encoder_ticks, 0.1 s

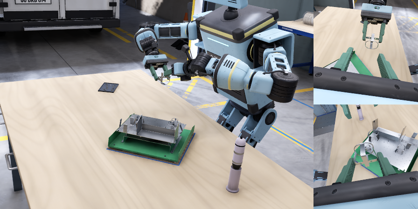R joints 102 48 -85 118 -73 39 -31, 438 -26 1005, 2 83 -55, 100 -2 0, 54. L joints 101 59 -77 118 122 -42 -52, 453 93 1060, 8 -88 -47, -99 -1 -15, 60. Torso joints 432. Base. Camera 1234 1380 1546, -44 -81 -39, -89 46 6
3214,2589,1085,3385,1221,2488,1691,54,3203,2716,1174,3391,3436,1573,1459,60,432,0,0,2048

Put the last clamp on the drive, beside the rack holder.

3191,2563,1112,3376,1191,2419,1633,48,3197,2689,1157,3388,3431,1618,1433,60,431,0,0,2048
